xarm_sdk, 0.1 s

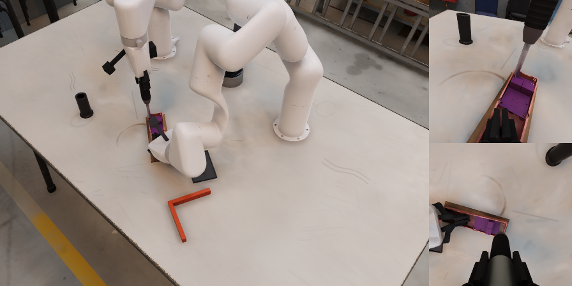R 371 -56 196, -1 0 -100, -34 -94 0, 31. L 421 46 35, -23 -86 -45, -97 17 17, 3. Camera 933 750 1001, -49 -43 -76, -67 74 1
right.set_servo_cartesian([371.0, -56.3, 195.8, 179.9, 0.7, -19.8])
right.set_gripper_position(292)
left.set_servo_cartesian([421.4, 46.2, 35.3, 160.0, -61.1, -82.4])
left.set_gripper_position(32)

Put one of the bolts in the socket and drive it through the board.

right.set_servo_cartesian([370.4, -55.5, 195.3, 179.9, 0.7, -19.8])
right.set_gripper_position(0)
left.set_servo_cartesian([419.3, 46.6, 30.9, 159.3, -60.5, -81.7])
left.set_gripper_position(67)
